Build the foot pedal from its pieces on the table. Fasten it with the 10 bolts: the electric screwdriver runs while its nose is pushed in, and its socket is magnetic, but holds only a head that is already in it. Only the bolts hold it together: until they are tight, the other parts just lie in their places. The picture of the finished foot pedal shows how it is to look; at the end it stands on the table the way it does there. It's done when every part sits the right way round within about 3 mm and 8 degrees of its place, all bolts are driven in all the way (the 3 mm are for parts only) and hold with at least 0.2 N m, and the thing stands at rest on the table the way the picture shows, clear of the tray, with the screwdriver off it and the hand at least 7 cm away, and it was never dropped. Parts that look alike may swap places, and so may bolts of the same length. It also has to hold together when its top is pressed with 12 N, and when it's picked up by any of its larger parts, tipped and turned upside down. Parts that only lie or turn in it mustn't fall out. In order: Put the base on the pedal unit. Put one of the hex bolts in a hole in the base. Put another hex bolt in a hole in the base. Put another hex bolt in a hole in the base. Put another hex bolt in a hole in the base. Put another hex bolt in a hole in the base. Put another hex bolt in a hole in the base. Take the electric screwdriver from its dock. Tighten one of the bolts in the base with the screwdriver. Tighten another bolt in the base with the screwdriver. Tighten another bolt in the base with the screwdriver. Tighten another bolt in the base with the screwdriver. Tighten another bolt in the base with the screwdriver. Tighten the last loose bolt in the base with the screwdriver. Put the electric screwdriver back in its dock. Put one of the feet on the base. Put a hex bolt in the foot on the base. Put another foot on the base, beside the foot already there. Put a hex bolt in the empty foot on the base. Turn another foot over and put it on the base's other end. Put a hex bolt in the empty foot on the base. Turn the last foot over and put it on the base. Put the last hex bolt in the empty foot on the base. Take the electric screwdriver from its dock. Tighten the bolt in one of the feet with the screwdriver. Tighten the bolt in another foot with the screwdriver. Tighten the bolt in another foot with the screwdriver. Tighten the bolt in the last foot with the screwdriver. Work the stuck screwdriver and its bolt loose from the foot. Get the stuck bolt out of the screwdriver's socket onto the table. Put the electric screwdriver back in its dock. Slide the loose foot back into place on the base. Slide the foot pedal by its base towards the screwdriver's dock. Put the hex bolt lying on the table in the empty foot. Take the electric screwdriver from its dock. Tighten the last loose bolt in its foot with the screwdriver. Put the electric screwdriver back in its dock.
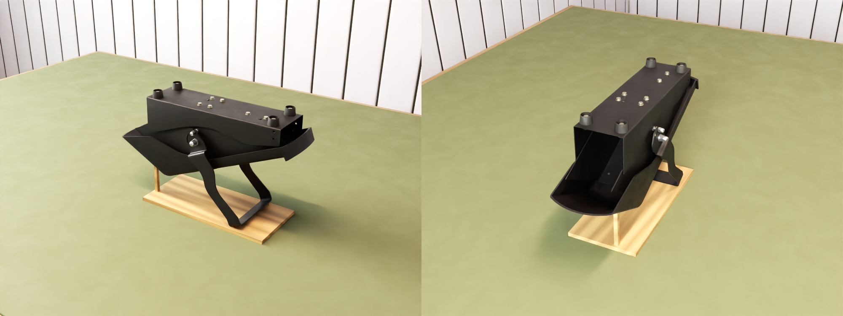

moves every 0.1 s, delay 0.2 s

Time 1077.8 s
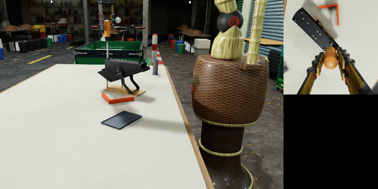C518 R456512573498600502407499463036e556410570

hold
hold
hold
hold
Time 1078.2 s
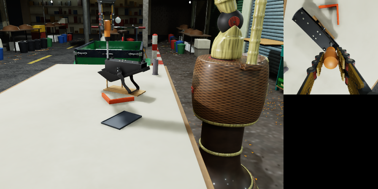C518 R456511573498600502407499463036e556410570

hold
hold
hold
hold
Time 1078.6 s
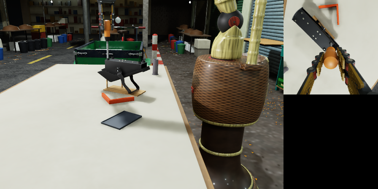C518 R456511573498600502407499463036e556410570

hold
hold
hold
hold
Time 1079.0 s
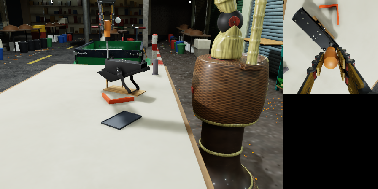C518 R456511573498600502407498463036e556410570

hold
hold
hold
hold
